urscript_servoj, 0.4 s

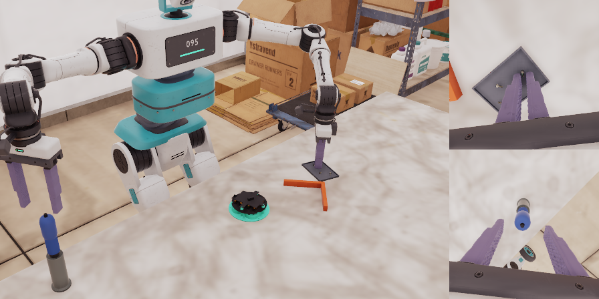R joints 119 74 -107 55 -90 103 37, 416 -652 256, 0 0 -100, -84 -54 0, 70. L joints 83 45 -103 88 86 -72 84, 500 265 15, 0 0 -100, -65 76 0, 10. Torso joints 335. Base. Camera 1320 -933 911, -63 58 -51, 67 74 1
servoj([2.0740, 1.2885, -1.8672, 0.9562, -1.5653, 1.8017, 0.6520]) # right
rq_move(115) # right
servoj([1.4530, 0.7904, -1.7985, 1.5303, 1.4996, -1.2600, 1.4671]) # left
rq_move(236) # left
set_torso([0.335])
set_base([0.000, 0.000, 0.0000])

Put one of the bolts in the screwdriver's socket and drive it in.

servoj([2.0732, 1.2871, -1.8673, 0.9541, -1.5648, 1.8016, 0.6514]) # right
servoj([1.4508, 0.7897, -1.7987, 1.5287, 1.4982, -1.2578, 1.4669]) # left
rq_move(242) # left
